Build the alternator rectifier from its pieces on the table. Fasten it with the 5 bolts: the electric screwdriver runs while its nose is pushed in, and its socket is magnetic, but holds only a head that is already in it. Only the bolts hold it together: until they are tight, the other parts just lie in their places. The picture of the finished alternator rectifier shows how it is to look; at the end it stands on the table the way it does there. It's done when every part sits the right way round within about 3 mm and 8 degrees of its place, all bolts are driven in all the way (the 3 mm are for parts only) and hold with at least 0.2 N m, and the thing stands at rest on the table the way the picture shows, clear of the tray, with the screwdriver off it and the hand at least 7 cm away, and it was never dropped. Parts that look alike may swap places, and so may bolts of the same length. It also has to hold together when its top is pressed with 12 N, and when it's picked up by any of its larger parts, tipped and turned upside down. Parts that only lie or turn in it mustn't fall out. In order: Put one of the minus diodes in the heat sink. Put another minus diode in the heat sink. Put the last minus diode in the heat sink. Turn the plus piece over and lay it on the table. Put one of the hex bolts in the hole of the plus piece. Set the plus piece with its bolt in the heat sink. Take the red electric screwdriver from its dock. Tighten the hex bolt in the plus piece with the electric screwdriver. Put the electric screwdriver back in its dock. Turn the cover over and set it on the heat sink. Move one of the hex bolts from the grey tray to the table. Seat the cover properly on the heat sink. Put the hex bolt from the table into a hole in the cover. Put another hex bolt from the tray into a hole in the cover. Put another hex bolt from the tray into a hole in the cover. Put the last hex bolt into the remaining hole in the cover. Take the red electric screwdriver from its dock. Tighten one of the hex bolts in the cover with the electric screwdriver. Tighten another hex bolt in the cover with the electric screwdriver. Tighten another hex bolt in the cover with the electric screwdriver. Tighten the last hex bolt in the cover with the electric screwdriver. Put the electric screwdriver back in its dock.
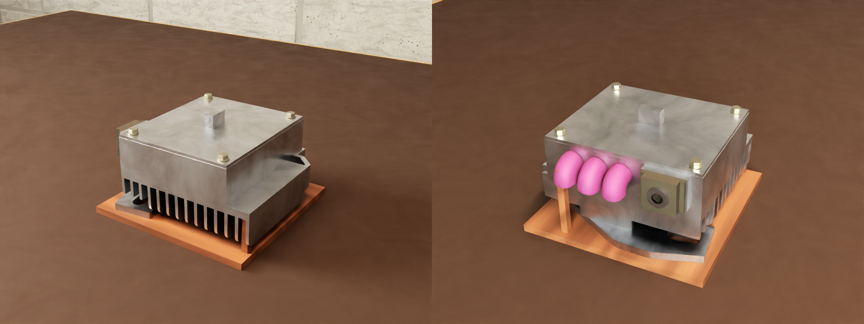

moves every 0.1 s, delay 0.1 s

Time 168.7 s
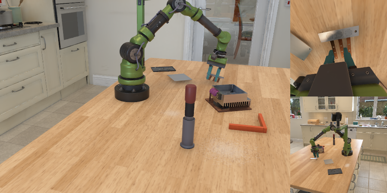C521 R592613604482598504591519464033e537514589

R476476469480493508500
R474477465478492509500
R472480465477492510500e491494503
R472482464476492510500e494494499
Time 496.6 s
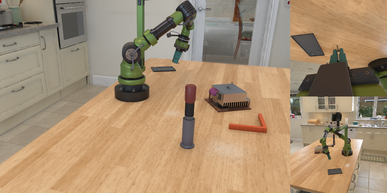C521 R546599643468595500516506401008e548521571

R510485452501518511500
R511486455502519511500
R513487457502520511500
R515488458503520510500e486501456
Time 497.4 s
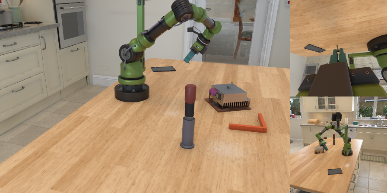C521 R556588607449581530461509408008e537518531

R517493466506520509500
R518494467506520509500e485511471
R520495467507520509500
R521497467508521508500
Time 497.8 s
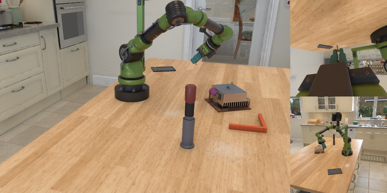C521 R564584590452569554431509428008e530520518

R522498466509521507500
R523499465509522507500
R525499464510522507500e485519476
R526500463511523506500
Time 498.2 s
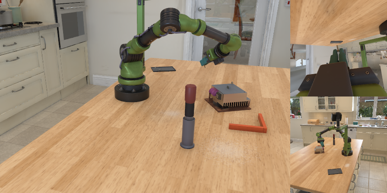C521 R573582575466556576411508455008e523526508

R527500462512523505500
R530501461512523504500
R532502461513524502500
R532503460513524501500e486527482
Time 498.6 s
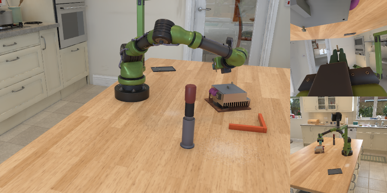C521 R585582559491539592401505488008e517535499

R531503459513523500500
R531503459512523499500
R530506460511522498500
R527510462510520497500
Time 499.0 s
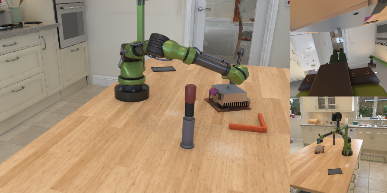C521 R599584541524521595403504524008e512546492

R521514469508516498500
R514515480506511498500
R508514489503506499500
R503511495e499512498
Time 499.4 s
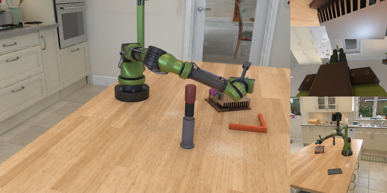C521 R608589527547508588412502547008e510557489

R500507499
hold
hold
hold
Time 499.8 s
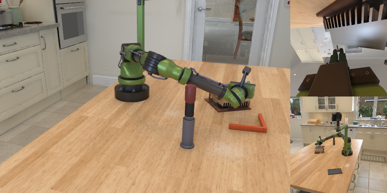C521 R609592526548507587413502548008e509560489

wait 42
R500502500
R499503500
R499503500
R499502499
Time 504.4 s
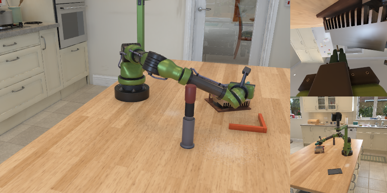C521 R609593526548507587412502548008e509560489

hold
hold
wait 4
R499500500
hold
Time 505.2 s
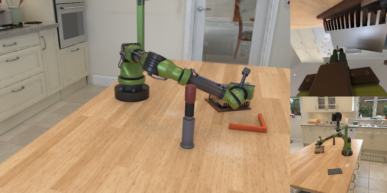C521 R608593526548507587413502548008e509561489

hold
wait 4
R500501500
R500502500
R500503500
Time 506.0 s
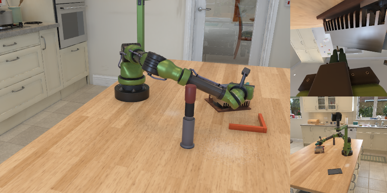C521 R608593526548507587413502548008e509561489

R500503500
hold
hold
R500500499
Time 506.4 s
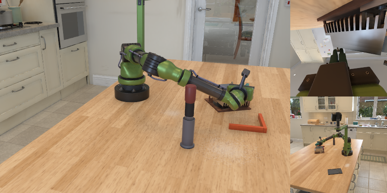C521 R608595526548507587412502548008e509561489

hold
hold
R500500500
R500501500
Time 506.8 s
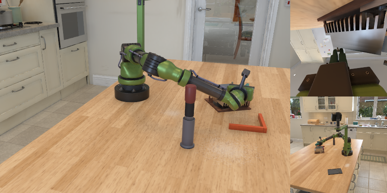C521 R608595525548507587412502548008e509561489

R500502500
R500504500
R500504500
R500504500
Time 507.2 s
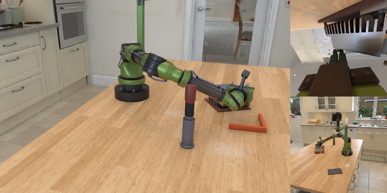C521 R608596525548507587412502548008e509562489

R500503500
hold
hold
hold
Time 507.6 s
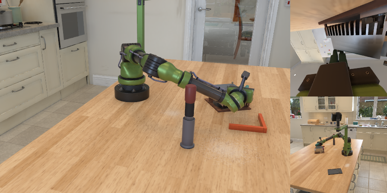C521 R608597525548507587412502548008e510562489

hold
hold
R500501500500500500515
R500501500500500500511
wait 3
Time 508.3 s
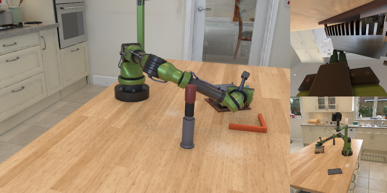C521 R608597525548507587412502548014e510563489

hold
hold
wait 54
R500498500
R500496500
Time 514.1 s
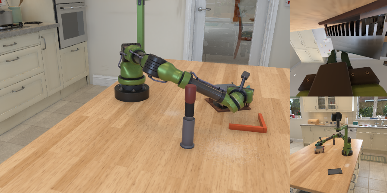C521 R608597525548507587412502548019e510563489

R500493500
R500490501
R498488503499499499500
R496487507497497498492
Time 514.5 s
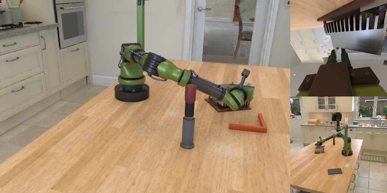C521 R608594526548507587413502548019e509561489

R494488516494492497500
R492490524491488495500
R488492531488485492500
R485494535486482491500
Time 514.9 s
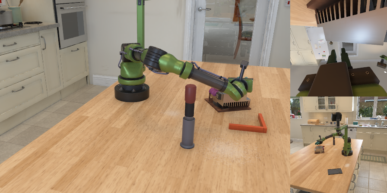C521 R606589532539512591408510538018e511555490

R483495539486480490500e512483508
R482495540486480490500
R481495541487480489500
R481495541488479488500
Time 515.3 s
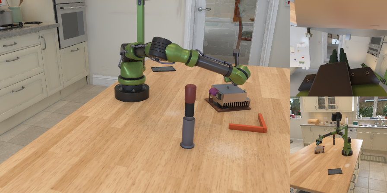C521 R599586548516528595405529508011e515547493

R481496541488479488500
R481496542489479488500e515484514
R481497543489478488500
R480497545490477487500
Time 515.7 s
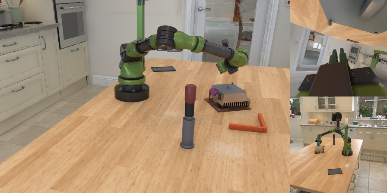C521 R590585567494544590414544472011e521539499

R478497546491477487500
R477498545491478488500e516485521
R477499544492478488500
R477499542493479489500
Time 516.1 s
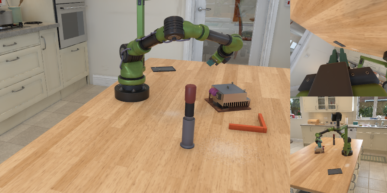C521 R583584584477558578435551443011e528531508

R477500541494479490500
R477502540494479490500
R476502541494480490500
R476501541494480490500e516490533
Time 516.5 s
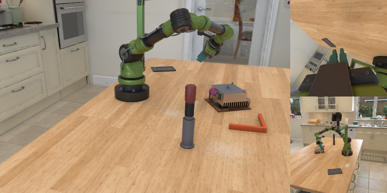C521 R571584605463572559470551419011e536525520

R476501541494480491500
R476501540494481492500
R476502540495481492500
R475502541495481492500
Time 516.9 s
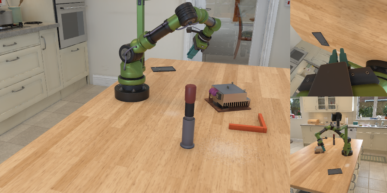C521 R561585622459582540503545411011e543521536

R475503540495482492500
R475504538495482493500e507499546
R475504536495483493500
R475504534495483493500
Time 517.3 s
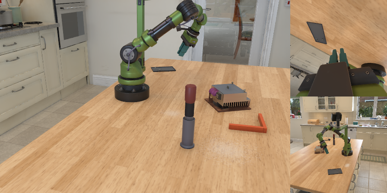C521 R550586640460589521533536413011e547519556

R476505534494484493500
R476506534494484493500
R475506535495484493500e493508549
R475506535495485494500
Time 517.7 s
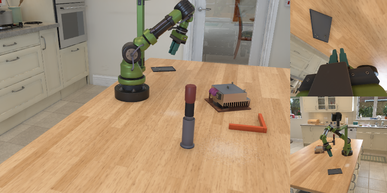C521 R540588655466594503557524421011e546519578

R475507536495485494500
R475508536495485493500
R474508535495486493500
R474508533496487494500e475518545
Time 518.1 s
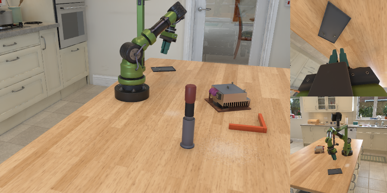C521 R529591670476596489576511435011e539524600

R480510526497490495500e483521534
R486512518498493497500e493525524
R490513514499495498500e502533517
R493515509499497498500e506532512
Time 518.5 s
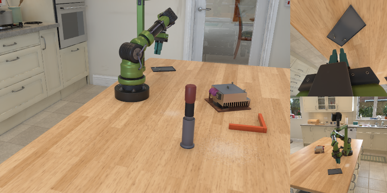C521 R520595682485597480585502448011e531533616

R497515504
R499512501500499499500e504512502
R500508500
hold
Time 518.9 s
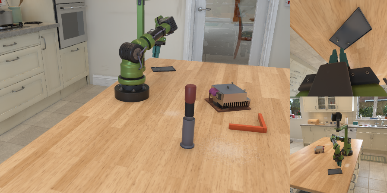C521 R518601684488597479587500451011e533543619

hold
hold
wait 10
R500501500500498500500
R499503498500495500500
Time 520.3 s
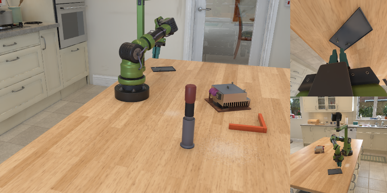C521 R518602684488597479587500451011e534543619

R499507496500493500500
R499512495500490500500
R499518496500491501500
R499522498500494500500
